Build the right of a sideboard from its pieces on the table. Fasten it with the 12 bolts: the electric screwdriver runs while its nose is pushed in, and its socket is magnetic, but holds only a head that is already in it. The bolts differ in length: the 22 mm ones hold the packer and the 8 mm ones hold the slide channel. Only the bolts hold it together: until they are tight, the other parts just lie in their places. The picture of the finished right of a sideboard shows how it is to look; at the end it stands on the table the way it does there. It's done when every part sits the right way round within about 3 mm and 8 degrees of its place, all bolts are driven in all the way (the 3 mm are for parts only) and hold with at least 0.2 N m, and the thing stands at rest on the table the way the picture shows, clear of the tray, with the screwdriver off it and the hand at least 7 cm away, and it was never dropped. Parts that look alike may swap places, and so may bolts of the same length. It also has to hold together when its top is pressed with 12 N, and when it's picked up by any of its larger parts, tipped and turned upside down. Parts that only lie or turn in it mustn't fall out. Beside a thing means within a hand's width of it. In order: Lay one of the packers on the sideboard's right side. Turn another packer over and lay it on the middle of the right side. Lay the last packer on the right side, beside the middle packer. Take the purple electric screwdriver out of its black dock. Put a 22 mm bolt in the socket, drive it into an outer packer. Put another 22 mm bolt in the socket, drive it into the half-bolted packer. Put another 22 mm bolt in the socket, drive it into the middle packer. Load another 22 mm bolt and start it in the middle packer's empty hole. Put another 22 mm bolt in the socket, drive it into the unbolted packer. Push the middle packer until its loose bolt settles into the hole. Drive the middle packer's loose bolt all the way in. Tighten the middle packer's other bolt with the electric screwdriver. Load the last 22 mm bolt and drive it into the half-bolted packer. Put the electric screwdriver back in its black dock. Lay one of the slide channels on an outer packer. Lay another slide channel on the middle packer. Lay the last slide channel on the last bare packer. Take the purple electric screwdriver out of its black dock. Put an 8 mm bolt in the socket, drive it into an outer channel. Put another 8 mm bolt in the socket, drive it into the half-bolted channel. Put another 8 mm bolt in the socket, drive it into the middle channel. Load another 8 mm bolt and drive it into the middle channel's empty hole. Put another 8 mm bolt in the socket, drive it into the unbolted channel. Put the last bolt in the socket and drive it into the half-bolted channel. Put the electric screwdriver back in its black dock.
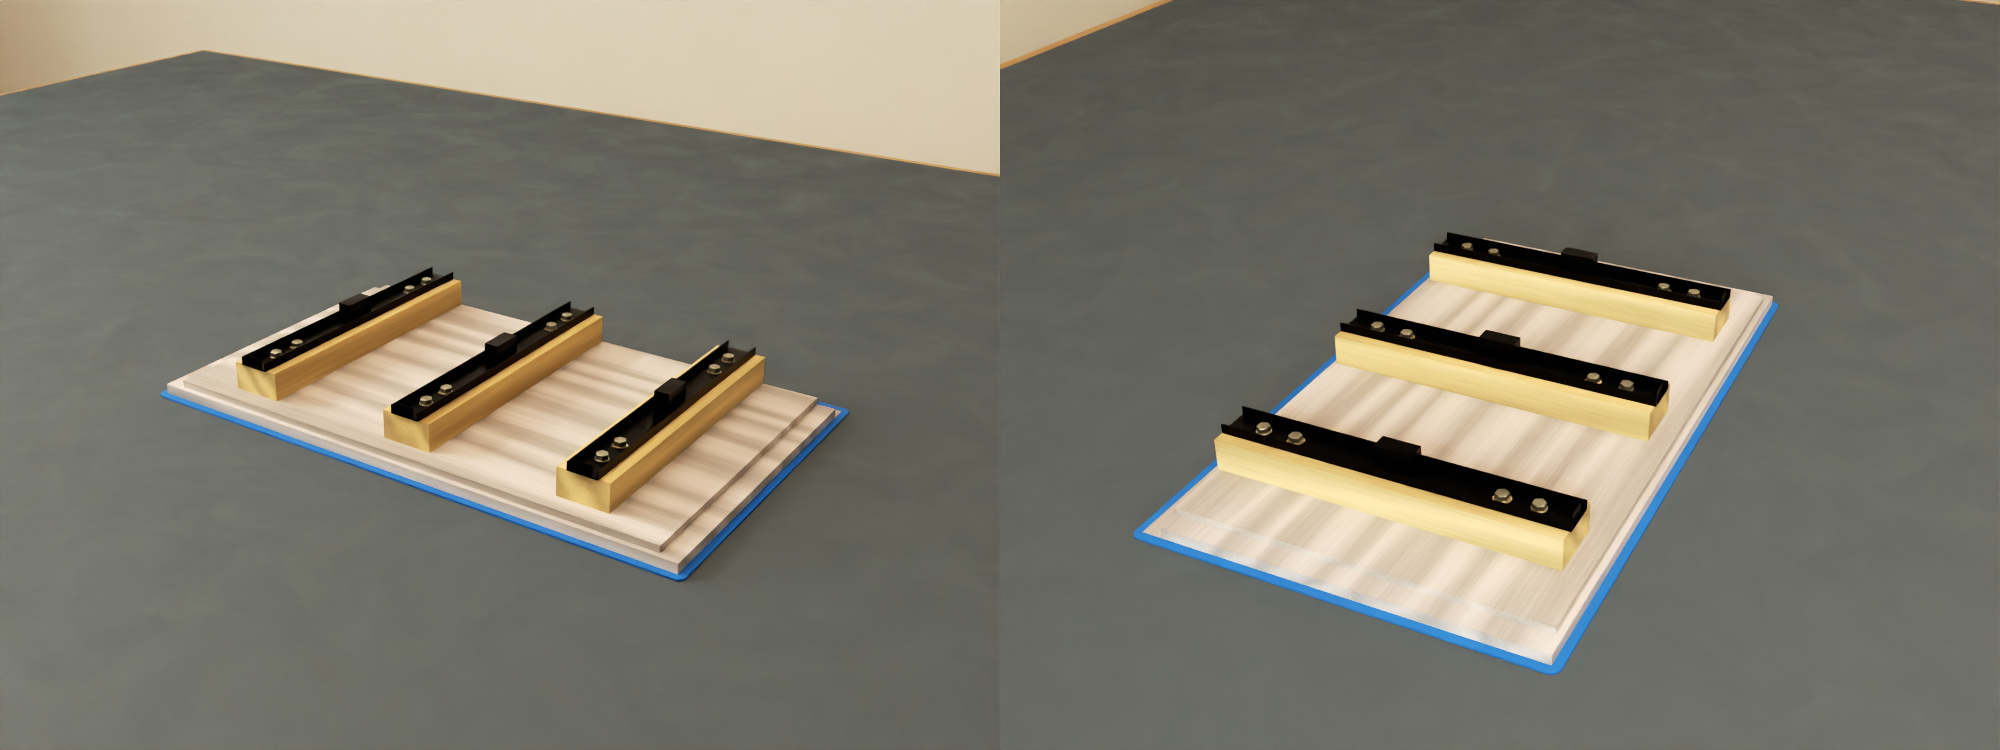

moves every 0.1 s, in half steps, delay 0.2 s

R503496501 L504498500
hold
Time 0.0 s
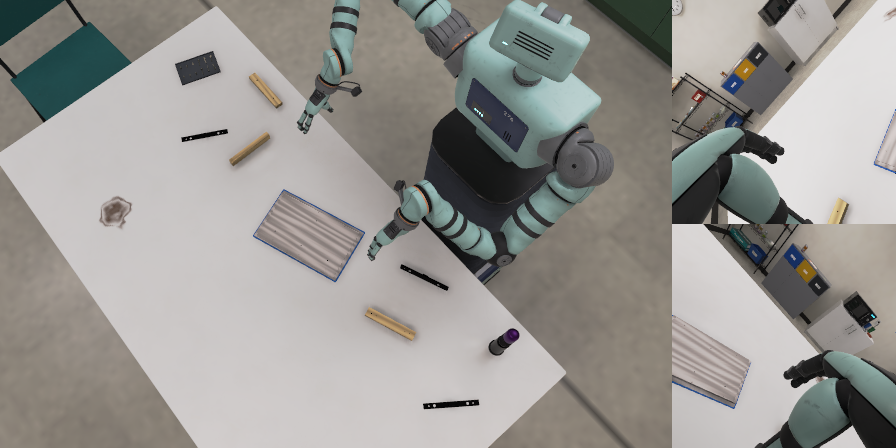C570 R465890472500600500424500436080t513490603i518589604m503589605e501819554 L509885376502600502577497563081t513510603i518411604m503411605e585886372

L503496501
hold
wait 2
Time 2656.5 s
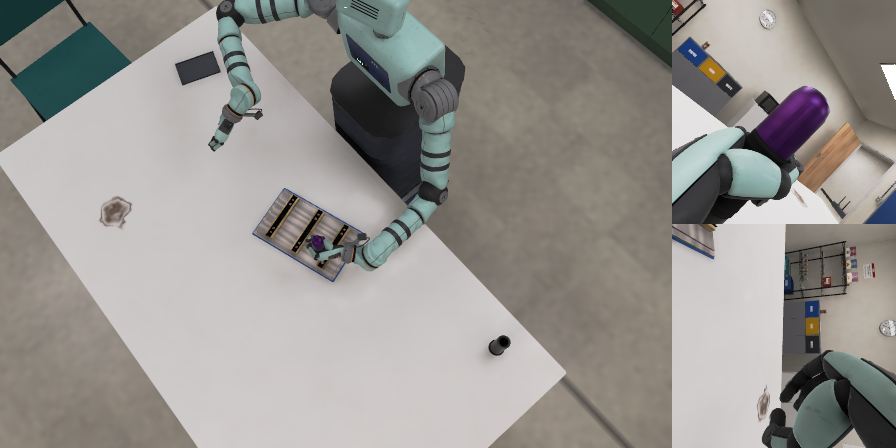C570 R379933479439579508473489404003t515528591i515551591m505536562e395893570 L455931397431490571571509570000t531446586i516472564m505474563e551945439

hold
hold
Le478510515
hold
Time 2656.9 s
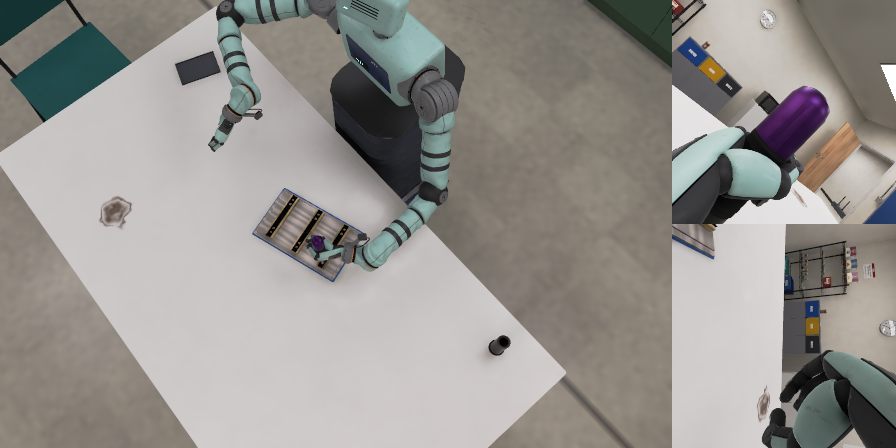C570 R379933479439579508473489404003t515528591i515551591m505536562e395893570 L455931397431490571571509570000t531446586i516472564m505474563e551945439

hold
hold
Li500491477
hold
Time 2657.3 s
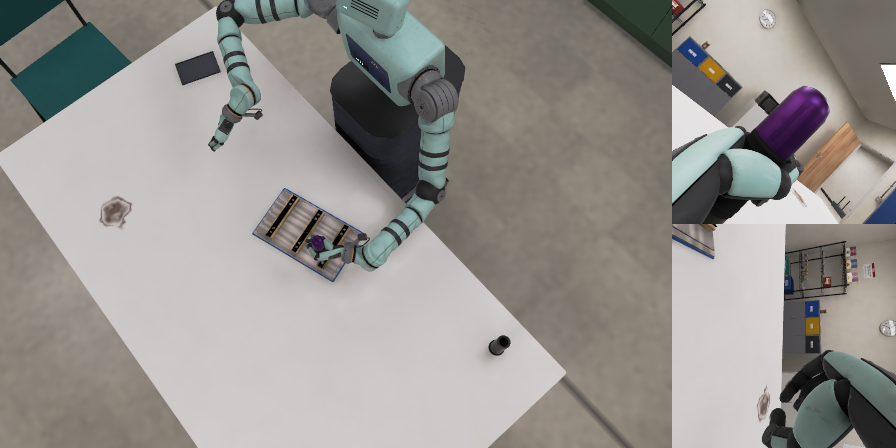C570 R379933479439579508473489404003t515528591i515551591m505536562e395893570 L455931397431490572571509570000t531446586i516472564m505474563e550946440

hold
Li501491477
hold
hold
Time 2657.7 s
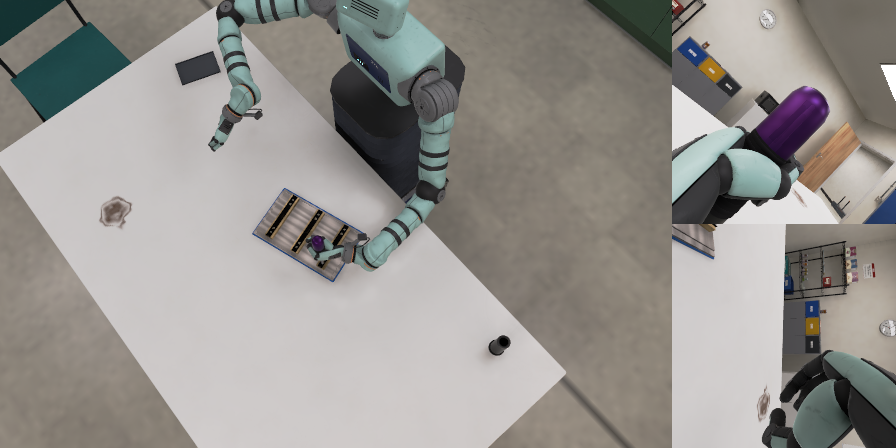C570 R379933479439579508473489404003t515528591i515551591m505536562e395893570 L455931397431490571571509570000t531446586i516472564m505474563e550946440

Lt497490494
hold
Lm499487484
hold
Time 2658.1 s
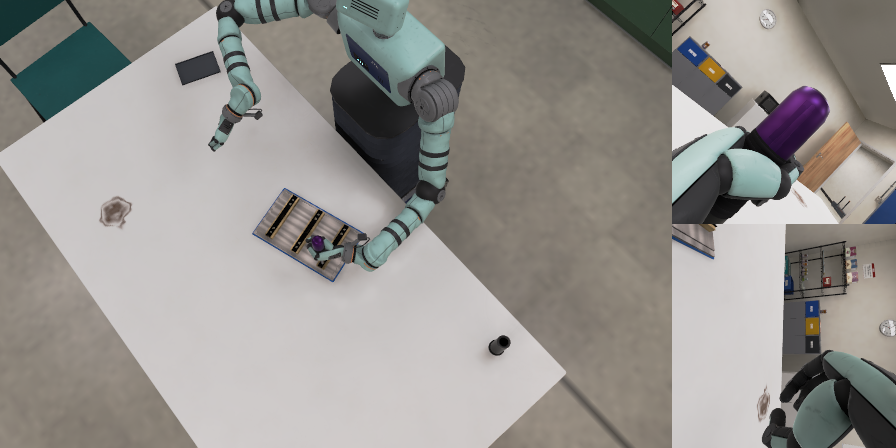C570 R379932479439579508473489404003t515528591i515551591m505536562e395893570 L455931397431490571571509570000t530446586i516472564m505474563e550946440

hold
hold
Lm500487484
hold
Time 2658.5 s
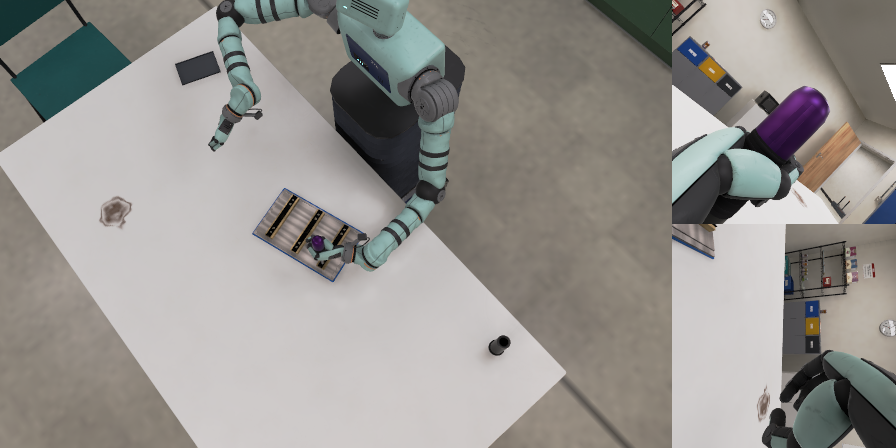C570 R379932479439579508473489404003t515528591i515551591m505536562e395893570 L455931397431490571571508570000t530446587i516472564m504474563e550946440

hold
Lt498490493
hold
hold
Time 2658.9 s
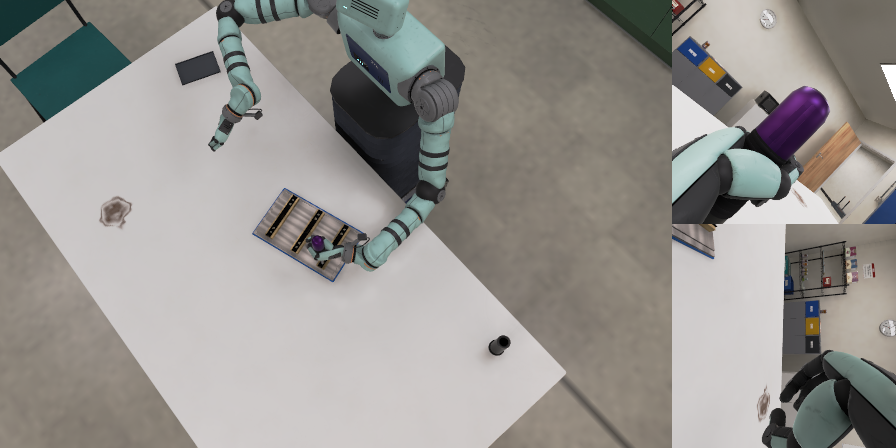C570 R379932479439579508473489404003t515528591i515551591m505536562e395893570 L455931397431490571571508570000t530446587i516472564m504474563e550946440

hold
hold
hold
hold
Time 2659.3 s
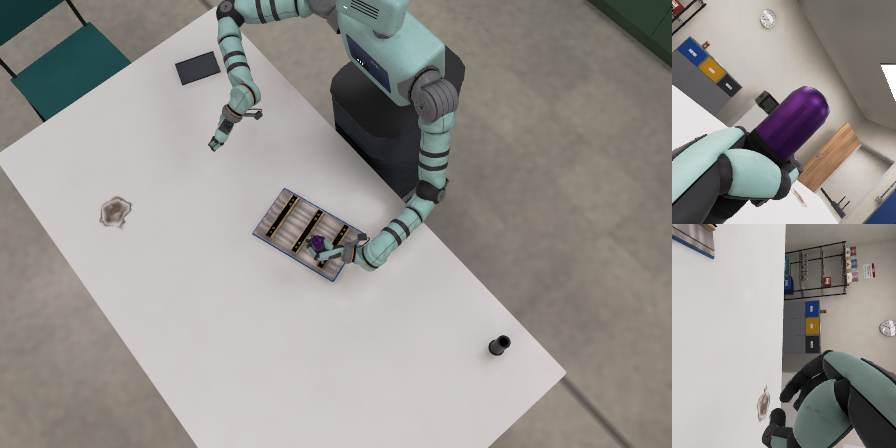C570 R379932479439579508473489404003t515528591i515551591m505536562e395893570 L455931397431490571571508570000t530446586i516472564m504474563e550946440

hold
Lm501487484
hold
hold
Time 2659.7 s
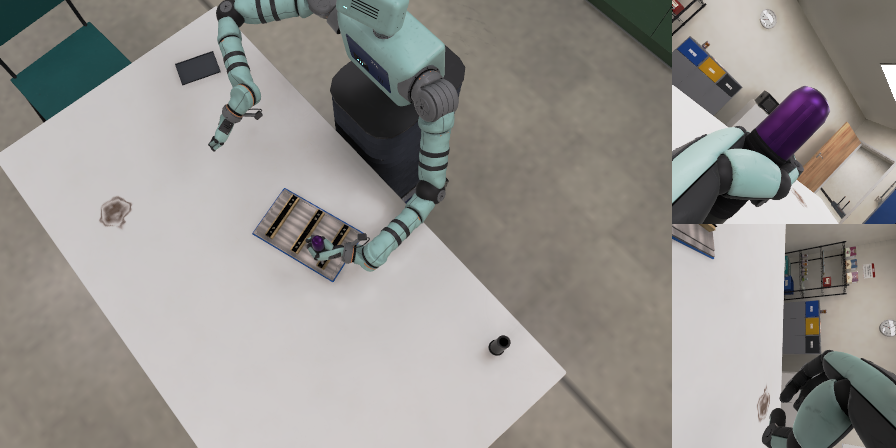C570 R379932479439579508473489404003t515528591i515551591m505536562e395893570 L455931397431490571571508570000t530446586i516472564m505474563e550946440

Lm500487484
Li502491477
hold
hold
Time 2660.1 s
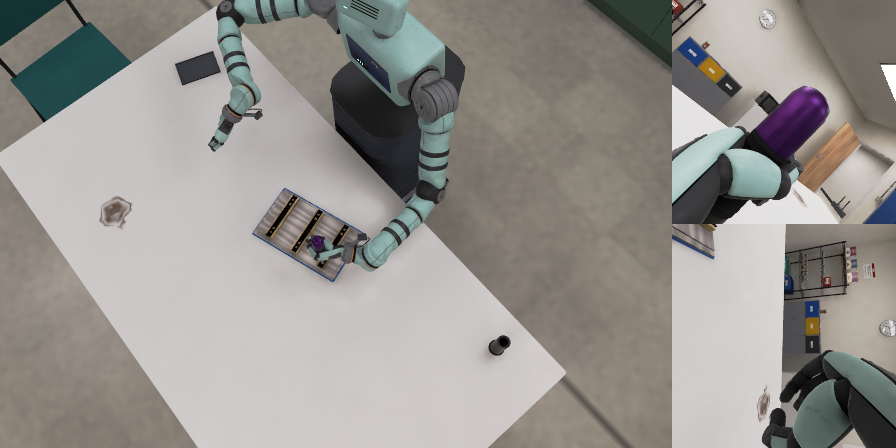C570 R379932479439579508473489404003t515528591i515551591m505536562e395893570 L455931397431490572571509570000t530446586i516472564m505474563e550946440

Li501491477
hold
hold
hold
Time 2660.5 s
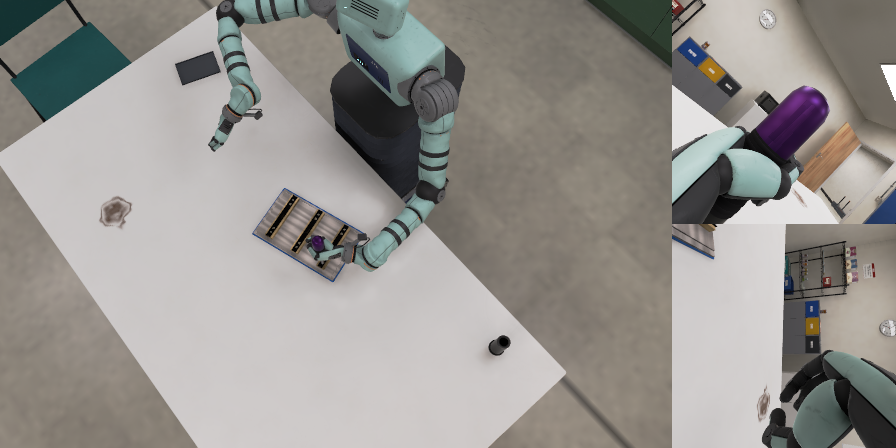C570 R379932479439579508473489404003t515528591i515551591m505536562e395893570 L455931397431490572571509570000t531446586i516472564m505474563e550946440

Lm499487484
hold
hold
hold
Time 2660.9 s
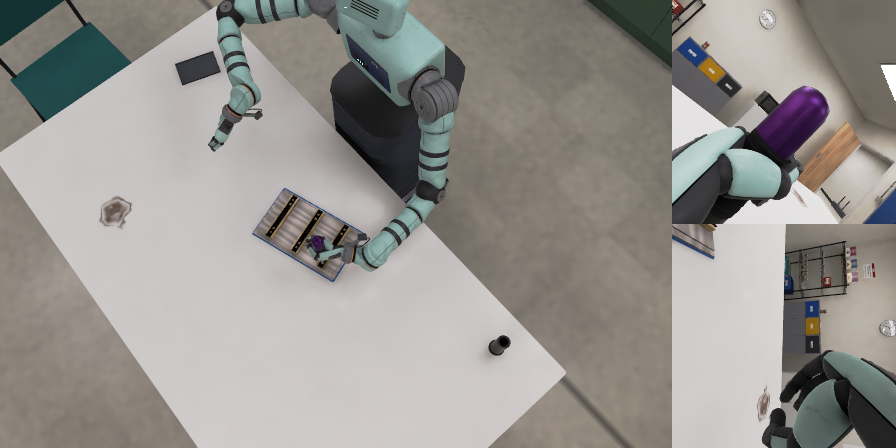C570 R379932479439579508473489404003t515528591i515551591m505536562e395893570 L455931397431490572571509570000t531446586i516472564m505474563e550946440

hold
hold
hold
Lm500487484
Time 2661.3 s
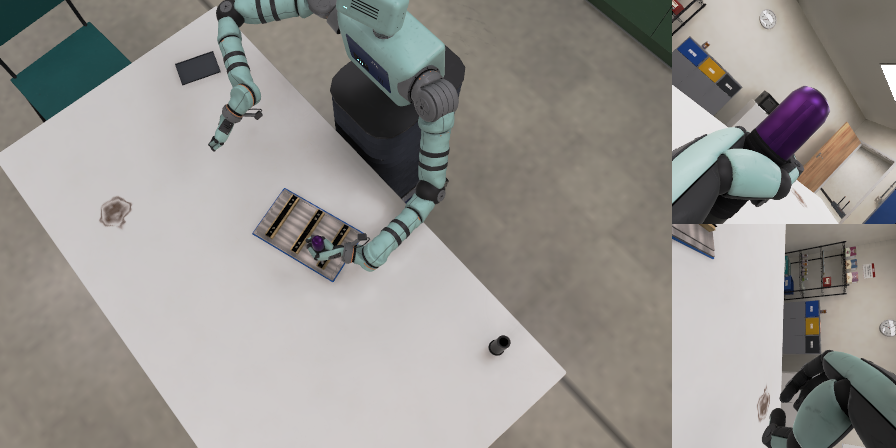C570 R379932479439579508473489404003t515528591i515551591m505536562e395893570 L455931397431490571571509570000t531446586i516472564m504474563e550946440

hold
hold
Lt498490494
hold
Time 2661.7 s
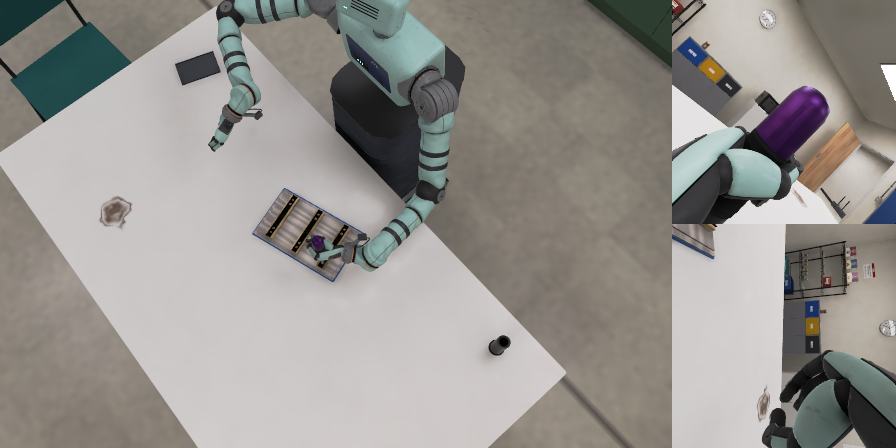C570 R379932479439579508473489404003t515528591i515551591m505536562e395893570 L455931397431490572571509570000t531446586i516472564m504474563e550946440

hold
hold
hold
hold
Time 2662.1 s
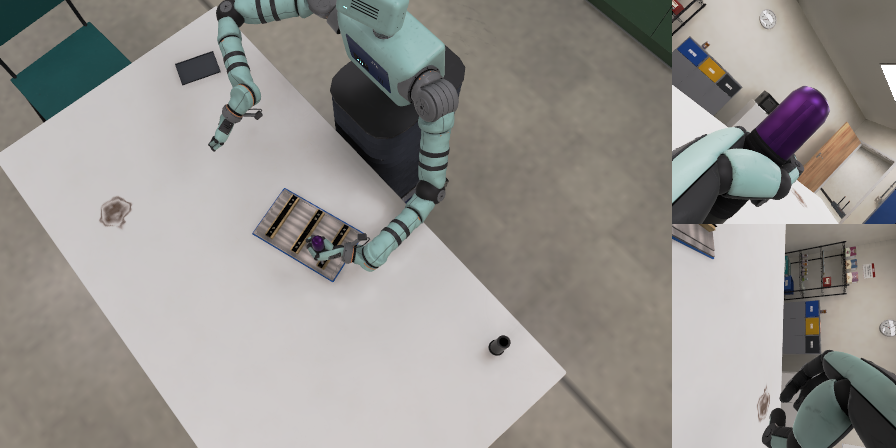C570 R379932479439579508473489404003t515528591i515551591m505536562e395893570 L455931397431490572571509570000t531447587i516472564m504474563e550946440

hold
Li500491477
hold
hold
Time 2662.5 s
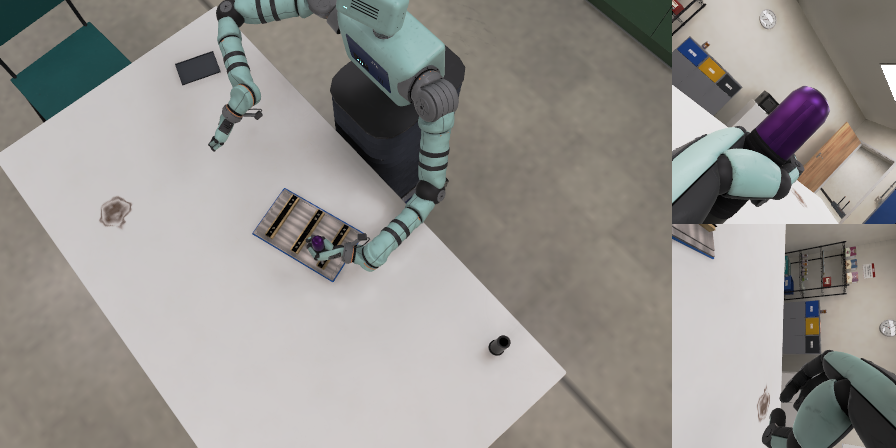C570 R379932479439579508473489404003t515528591i515551591m505536562e395893570 L455931397431490572571509570000t531447587i516472564m504474563e550946440

Li501491477
hold
hold
hold
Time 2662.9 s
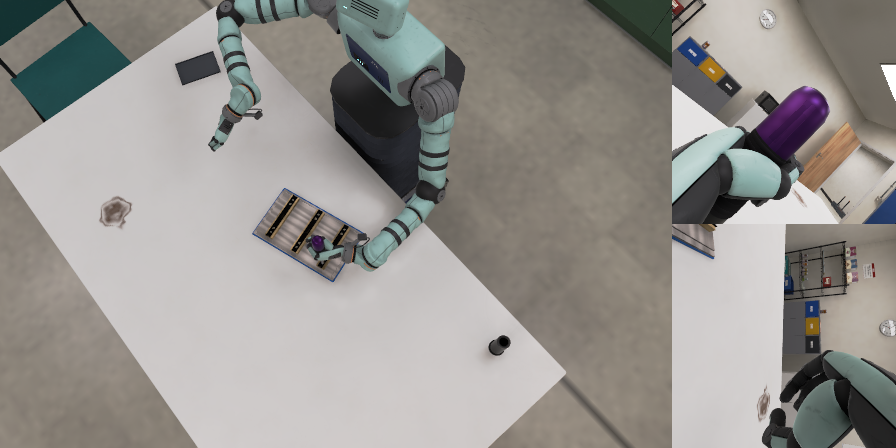C570 R379932479439579508473489404003t515528591i515551591m505536562e395893570 L455931397431490572571509570000t531447587i516472564m504474563e550946440

hold
hold
hold
hold
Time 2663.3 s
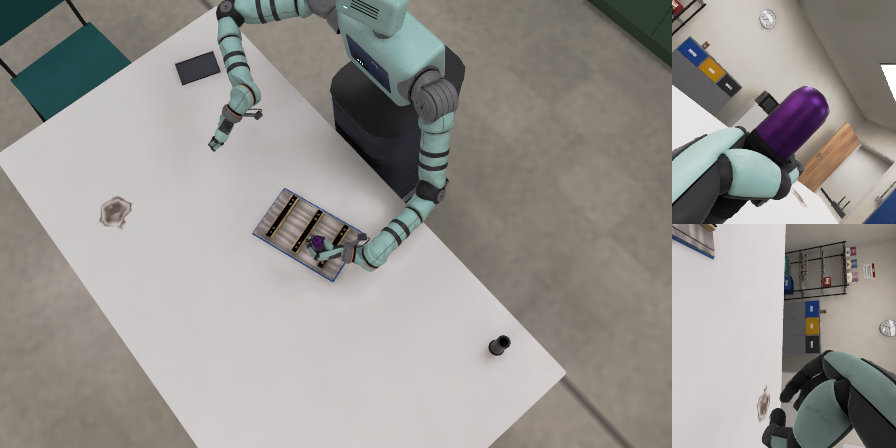C570 R379932479439579508473489404003t515528591i515551591m505536562e395893570 L455931397431490572571509570000t531447587i516472564m504474563e550946440

hold
hold
Lm501487484
hold
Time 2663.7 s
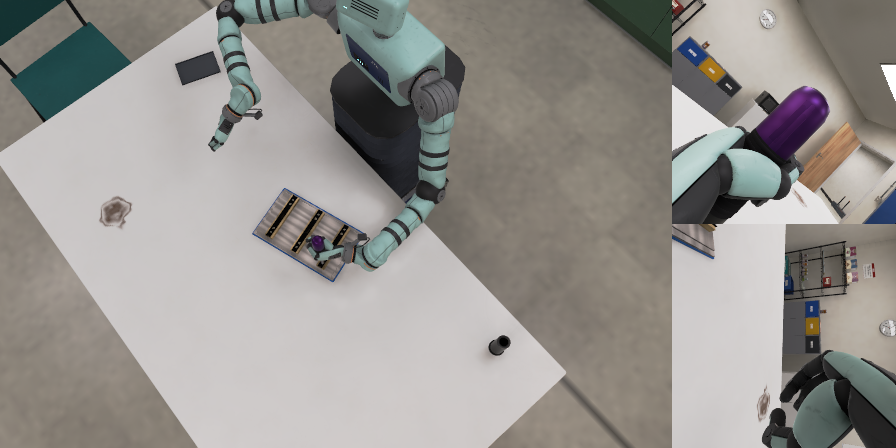C570 R379932479439579508473489404003t515528591i515551591m505536562e395893570 L455931397431490571571509570000t531447587i516472564m504474563e550946440

hold
hold
hold
Lm500487484
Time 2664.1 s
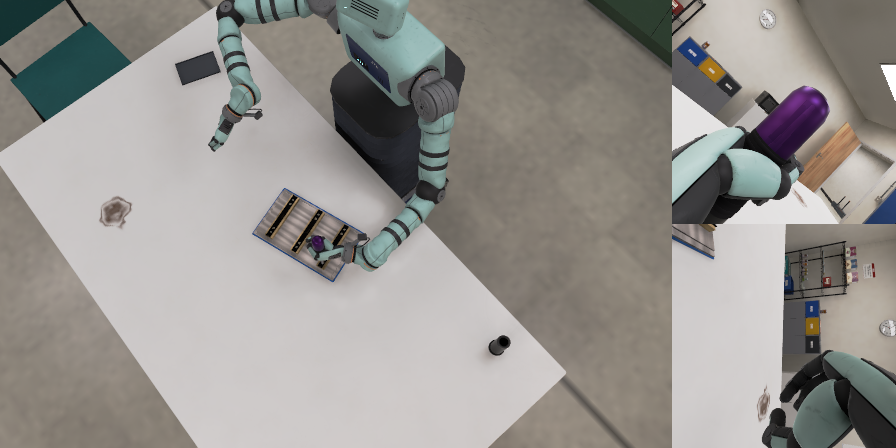C570 R379932479439579508473489404003t515528591i515551591m505536562e395893570 L455931397431490572571509570000t531447587i516472564m505474563e550946440

hold
Lt497489493m499487484
hold
hold
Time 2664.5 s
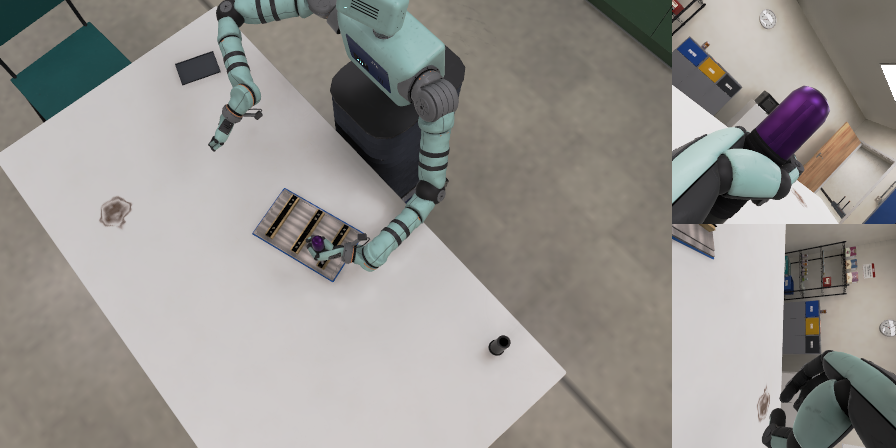C570 R379932479439579508473489404003t515528591i515551591m505536562e395893570 L455931397431490572571509570000t531447587i516472564m505474563e550946440

hold
hold
hold
hold
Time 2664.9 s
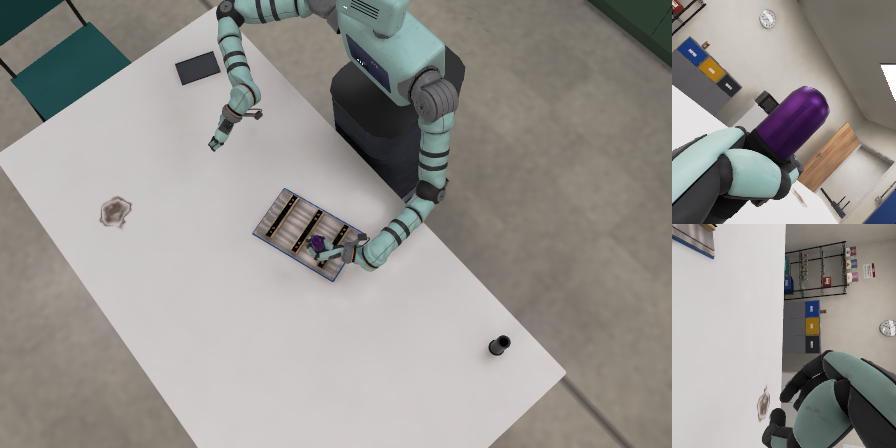C570 R379932479439579508473489404003t515528591i515551591m505536562e395893570 L455931397431490572571509570000t530446587i516472564m504474563e550946440

hold
hold
hold
hold
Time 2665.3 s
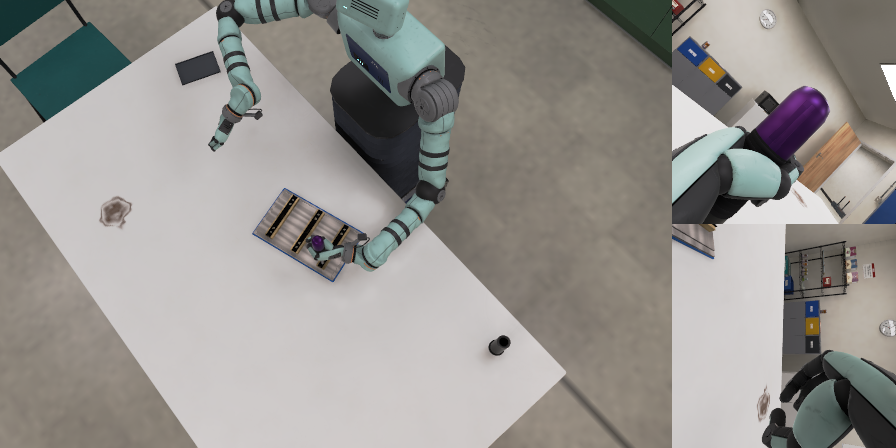C570 R379932479439579508473489404003t515528591i515551591m505536562e395893570 L455931397431490572571509570000t530446587i516472564m504474563e550946440

hold
Lt498489492i502491477
hold
hold
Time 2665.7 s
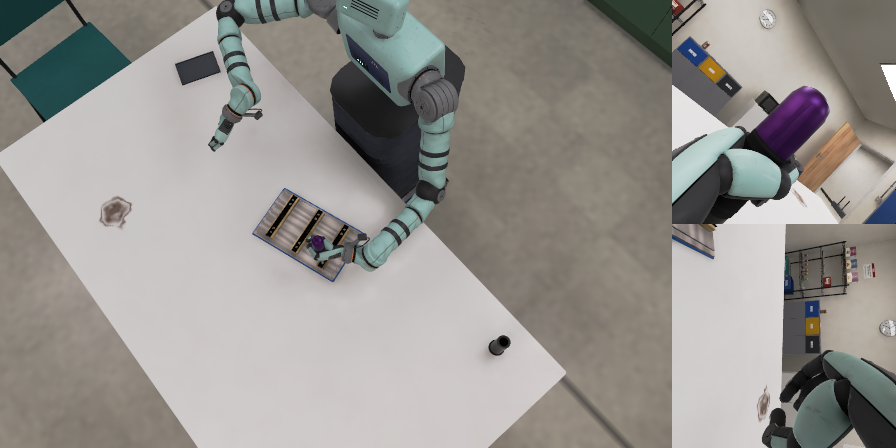C570 R379932479439579508473489404003t515528591i515551591m505536562e395893570 L455931397431490571571509570000t530446587i516472564m504474563e550946440

Li501491477m500487483
hold
hold
Lt498490493
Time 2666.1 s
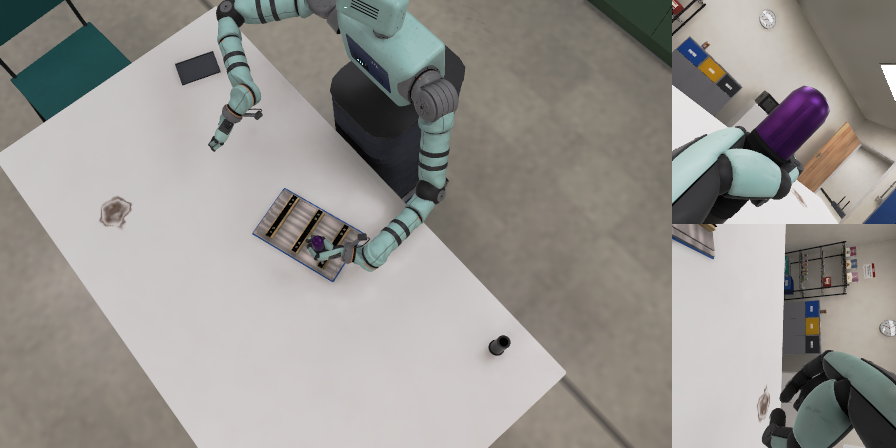C570 R379932479439579508473489404003t515528591i515551591m505536562e395893570 L455931397431490572571509570000t531446586i516472564m505474562e550946440

hold
hold
Lm500487484
L501504502
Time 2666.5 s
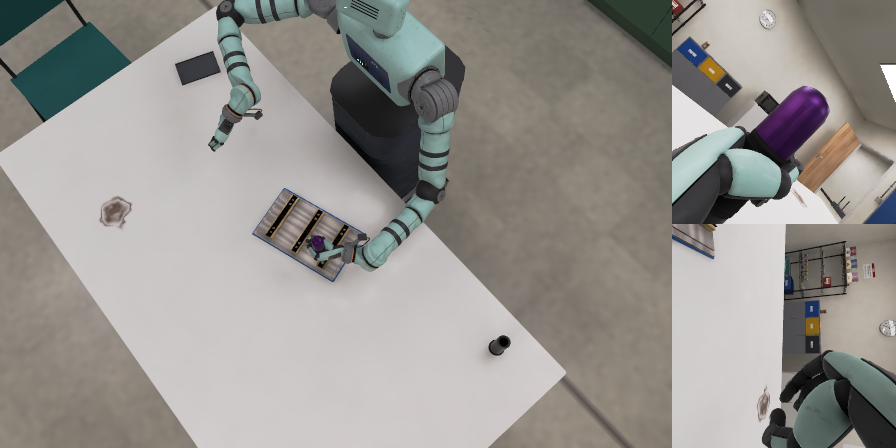C570 R379932479439579508473489404003t515528591i515551591m505536562e395893570 L455931397431490571571509570000t531446586i516472564m505474562e550946440

L501502502t497490494
L503500501501502502500
L503496501
L503492501503500501500
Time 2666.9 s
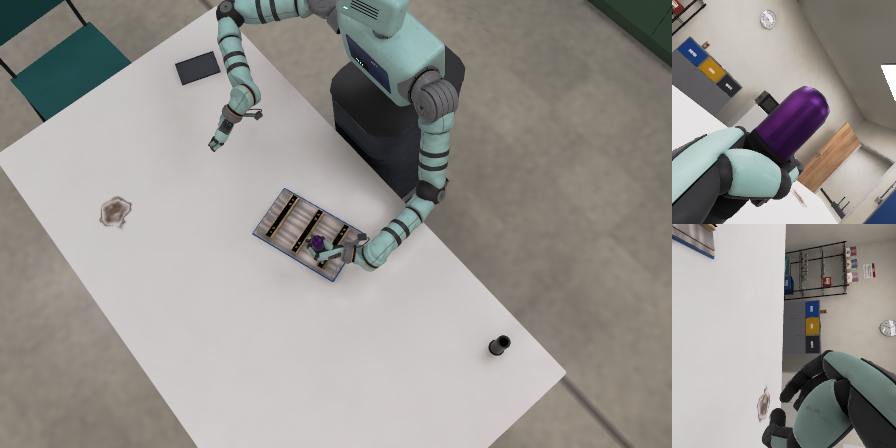C570 R379933479439579508473489404003t515528591i515551591m505536562e395893570 L455931397431490572571509570000t531446586i516472564m505474562e550946440

L503480501
L503464501
L513452495i501491477
L530452483
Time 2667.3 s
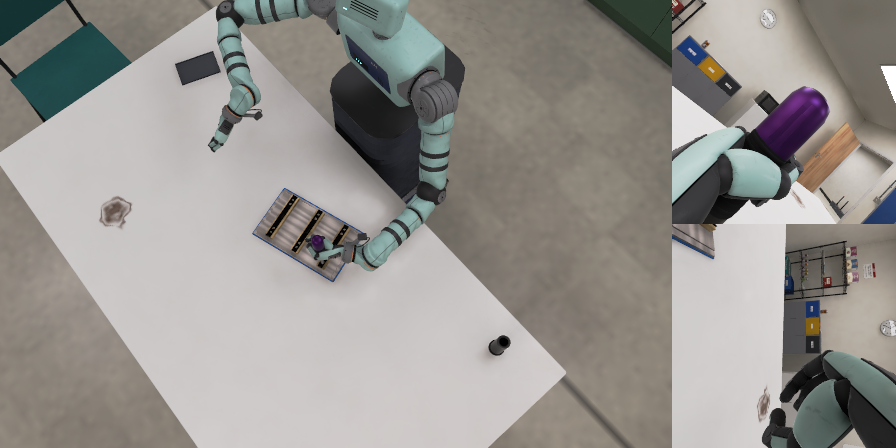C570 R379933478439579509473490404003t515528591i515551591m505536562e395893570 L455927397431489572571508570000t530446586i516472564m505474562e551945439

L550460467
L569472452
L578478440
L579478437
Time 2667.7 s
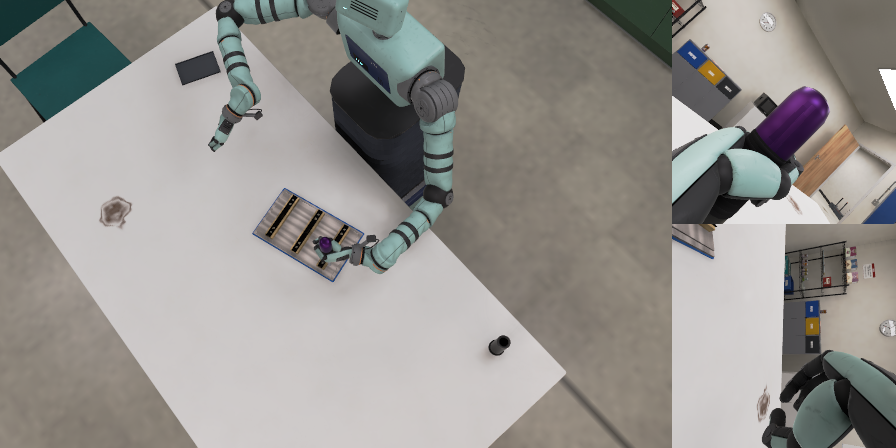C570 R379932479439579508473489404003t515528591i515551591m505536562e395893570 L465919389431489572571508570000t530446586i516472564m505474562e557941434

L577476441
L577474445e502476476
L576468455e495484482
L571464467500502500500
